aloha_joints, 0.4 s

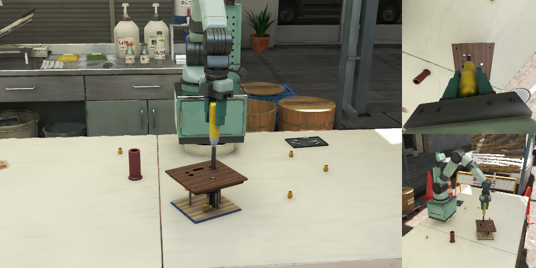R joints 6 28 7 107 -6 46 59, 459 -36 263, 0 -2 -100, 82 57 -1, 35. Camera 1838 -210 707, -94 9 -33, 9 100 1
[0.100, 0.483, 0.121, 1.870, -0.099, 0.796, 1.038, 0.37]

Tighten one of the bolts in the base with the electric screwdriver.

[0.110, 0.488, 0.127, 1.879, -0.088, 0.776, 1.026, 0.26]
